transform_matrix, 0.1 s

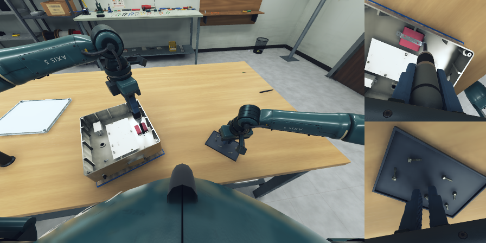R 438 -203 24, 21 2 -98, -11 99 0, 11. L 462 176 208, 1 -1 -100, -76 -65 0, 29. Base. Head 0 48. Camera 108 0 524, 67 0 -74, 0 -100 0
right matrix: -0.972 -0.112 0.206 0.438 -0.109 0.994 0.023 -0.203 -0.207 0.000 -0.978 0.024; gripper: 0.011
left matrix: 0.647 -0.763 0.008 0.462 -0.763 -0.647 -0.015 0.176 0.016 0.004 -1.000 0.208; gripper: 0.029
base: 0.000 0.000 0.000
head: 0.000 0.839

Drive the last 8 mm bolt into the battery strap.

right matrix: -0.973 -0.105 0.206 0.439 -0.103 0.994 0.021 -0.204 -0.207 0.000 -0.978 0.019
left matrix: 0.646 -0.763 0.007 0.463 -0.763 -0.646 -0.015 0.176 0.016 0.005 -1.000 0.208; gripper: 0.016
